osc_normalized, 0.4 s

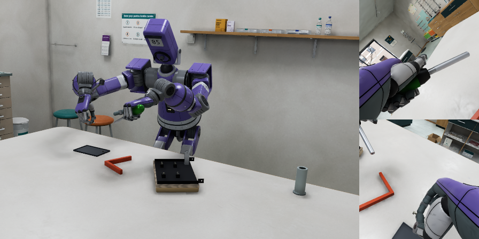R 627 -160 910, -19 30 -94, 98 5 -18, 0, tips 17 40 106, 19 53 108, 6 44 68, -10 42 60. L 775 99 964, 39 -8 -92, -66 68 -34, 0, tips 66 -95 79, 21 -31 72, 5 -28 60, -10 -25 54. Base. Camera 2004 725 1324, -92 -31 -23, -33 94 4

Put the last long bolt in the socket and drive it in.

[0.090, 0.238, 0.024, 0.177, 0.081, -0.624, 1.00, 0.000, 0.000, 0.000, 0.000, 0.000, 0.000, 0.000, 0.000, 0.000, 0.000, 0.000, 0.000, -0.159, -0.426, -0.235, -0.271, 0.149, -0.056, 1.00, 0.000, 0.000, 0.000, 0.000, 0.000, 0.000, 0.000, 0.000, 0.000, 0.000, 0.000, 0.000, 0.000, 0.000, 0.000]
